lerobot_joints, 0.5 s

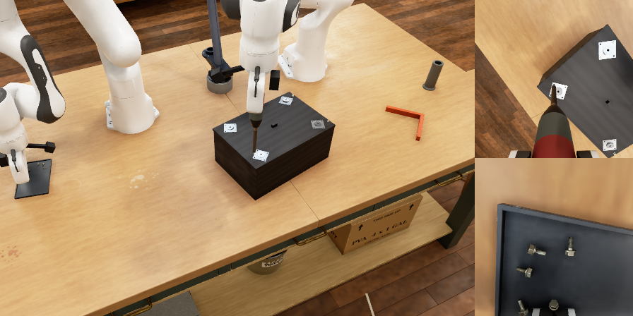R joints -88 22 5 152 -45 3 -128, 166 -738 16, 0 -5 -100, 100 -2 0, 2. L joints 33 22 15 88 -4 70 -71, 527 -123 341, -1 -2 -100, -86 50 0, 36. Camera 1279 -528 998, -64 30 -71, 43 91 0
{"right_j1.pos": -88.2, "right_j2.pos": 22.4, "right_j3.pos": 4.8, "right_j4.pos": 152.5, "right_j5.pos": -45.0, "right_j6.pos": 3.0, "right_j7.pos": -128.0, "right_grip.pos": 3, "left_j1.pos": 33.1, "left_j2.pos": 22.2, "left_j3.pos": 15.1, "left_j4.pos": 87.8, "left_j5.pos": -4.3, "left_j6.pos": 70.2, "left_j7.pos": -71.5, "left_grip.pos": 44}

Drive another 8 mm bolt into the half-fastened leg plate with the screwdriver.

{"right_j1.pos": -89.4, "right_j2.pos": 21.5, "right_j3.pos": 5.9, "right_j4.pos": 153.0, "right_j5.pos": -44.3, "right_j6.pos": 3.5, "right_j7.pos": -128.8, "right_grip.pos": 4, "left_j1.pos": 33.1, "left_j2.pos": 22.2, "left_j3.pos": 15.1, "left_j4.pos": 87.7, "left_j5.pos": -4.3, "left_j6.pos": 70.3, "left_j7.pos": -71.5, "left_grip.pos": 0}
